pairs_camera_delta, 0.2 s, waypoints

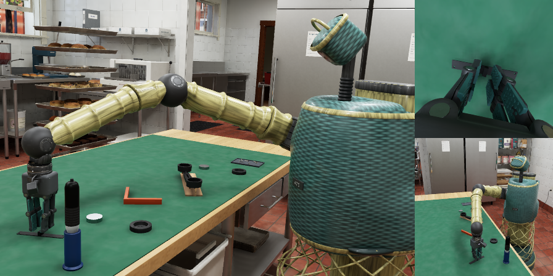R -466 238 1162, -5 98 20, -98 -8 18, 22. Base. Camera 523, 5 -98 -20

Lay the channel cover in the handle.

position x=-3 y=+9 z=+1 rotation rx=+0.1 ry=-0.1 rz=+0.2 grip=-1 | base forward=+0 left=+0 turn_left=+0.0
